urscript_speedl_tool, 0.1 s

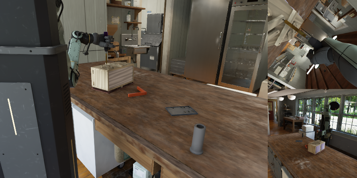R -122 99 1278, 99 4 -13, 12 5 99, 0, tips 44 76 123, 27 49 78, 7 48 78, -13 45 71. Base. Camera 425, 1 32 95, 100 -2 0

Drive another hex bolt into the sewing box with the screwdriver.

speedl(in_tool([0.011, 0.000, 0.008, 0.00, 0.00, 0.00]), a=5)
rq_move(255)
set_thumb([0.000, 0.000, 0.000])
set_index([0.000, 0.000, 0.000])
set_middle([0.000, 0.000, 0.000])
set_ring([0.000, 0.000, 0.000])
set_base([0.000, 0.000, 0.00])
